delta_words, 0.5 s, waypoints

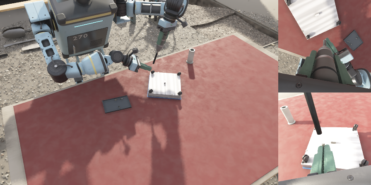R 62 787 1012, 89 45 8, 14 -11 -98, 2. L 123 627 1040, -26 95 -15, -61 -28 -74, 36. Base. Camera 909, 0 70 72, 100 -1 0

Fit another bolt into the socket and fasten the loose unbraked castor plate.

R right 5 away 1 close 2 L left 1 down 3 near 1 tipaway 0 close 36 B500500500
